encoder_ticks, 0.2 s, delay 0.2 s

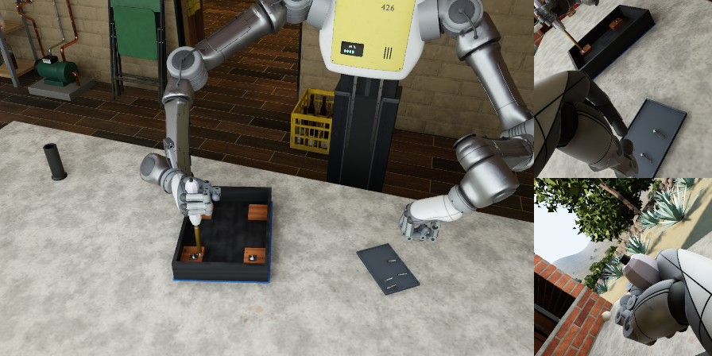R joints 48 52 -77 64 29 51 132, 727 -216 225, -14 99 5, 99 13 3, 0, tips 23 66 114, 22 45 69, 5 44 69, -11 40 64. L joints 33 40 -23 100 79 -86 -44, 607 220 117, -3 0 -100, -11 99 0, 0, tips 18 -40 122, 19 -62 124, 7 -47 80, -11 -43 71. Torso joints 755. Base. Camera 1455 126 863, -77 -25 -59, -32 95 0
2596,2639,1170,2781,2378,2625,3544,0,23,66,114,22,45,69,5,44,69,-11,40,64,2420,2499,1791,3182,2952,1073,1550,0,18,-40,122,19,-62,124,7,-47,80,-11,-43,71,755,0,0,2048

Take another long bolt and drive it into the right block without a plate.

2596,2640,1170,2783,2377,2624,3543,0,24,69,112,23,51,62,6,47,65,-11,47,58,2544,2443,1699,2959,3049,947,1195,0,18,-40,122,19,-61,123,7,-47,80,-11,-43,72,755,0,0,2048
